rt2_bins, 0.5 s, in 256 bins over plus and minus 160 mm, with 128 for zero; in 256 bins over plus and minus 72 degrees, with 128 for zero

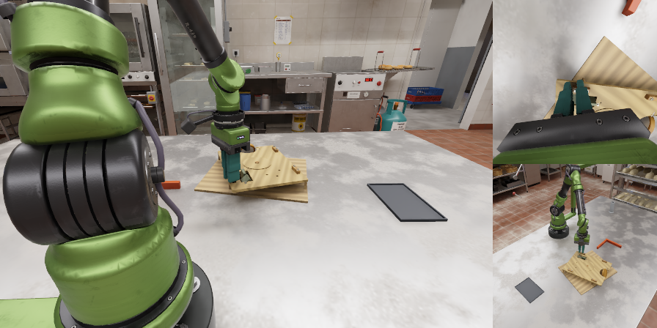R 314 -99 57, 0 0 -100, 86 51 0, 11. Camera -174 -122 314, 90 -2 -43, -3 -100 -1

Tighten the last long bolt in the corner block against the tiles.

0 125 125 128 128 128 201 225
